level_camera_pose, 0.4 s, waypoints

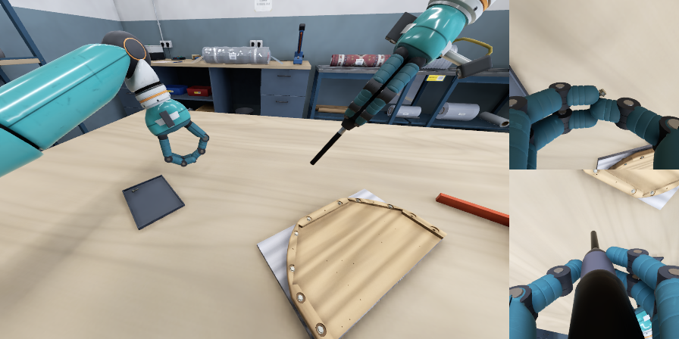R 187 98 308, -45 89 5, -50 -21 -84, 19, tips 0 -17 145, 12 19 146, -12 19 145. L -151 235 362, 34 94 -3, 83 -29 47, 0, tips 0 5 128, 12 -4 129, -12 -4 130. Base. Head 12 36. Camera 297, 0 59 81, 100 0 0
R547525327455589505450479416019t500500500i500500500m500500500 L462559341534594497583471547000t500500500i500500500m500500500 B500500500 E500500

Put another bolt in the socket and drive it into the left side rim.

R547524327455589505450479416004t500528484i500473488m500479491 L485555344560579492580440506000t500499499i500501500m500501500
